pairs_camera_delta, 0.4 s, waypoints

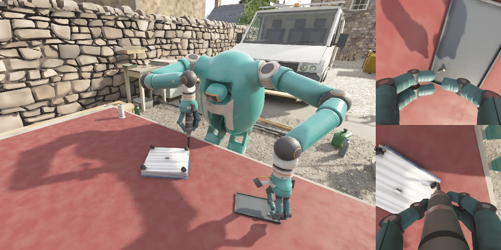R 4 15 905, 1 90 43, 84 -23 48, 24, tips 0 -21 145, 12 21 146, -12 19 146. L 287 292 626, -2 95 31, 3 -31 95, 9, tips 0 14 129, 12 -13 131, -12 -12 131. Base. Camera 1312, 2 -90 -43

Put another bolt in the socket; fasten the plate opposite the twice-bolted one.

R: position x=+0 y=+3 z=+2 grip=-15 thumb thumb_x=+0 thumb_y=+21 thumb_z=-9 index index_x=+0 index_y=-21 index_z=-9 middle middle_x=+0 middle_y=-14 middle_z=-6 | L: position x=+0 y=+0 z=+0 grip=+1 thumb thumb_x=+0 thumb_y=+0 thumb_z=+0 index index_x=+0 index_y=+1 index_z=+0 middle middle_x=+0 middle_y=+1 middle_z=+0
